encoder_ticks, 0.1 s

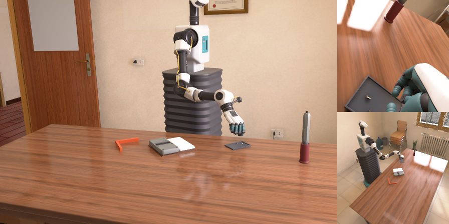R joints 11 27 80 10 -58 28, 492 -466 55, 0 0 -100, 89 -46 0, 3, tips 18 33 107, 18 60 108, 7 43 74, -10 40 66, -21 39 60. Torso joints 405. Base. Camera 1175 -2133 653, -54 81 -25, 84 54 -4
2172,2356,2961,2164,1387,2361,3,18,33,107,18,60,108,7,43,74,-10,40,66,-21,39,60,405,0,0,2048

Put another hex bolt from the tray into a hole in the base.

2188,2349,2948,2182,1399,2306,4,18,34,107,18,60,108,7,43,74,-10,40,66,-21,39,59,405,0,0,2048
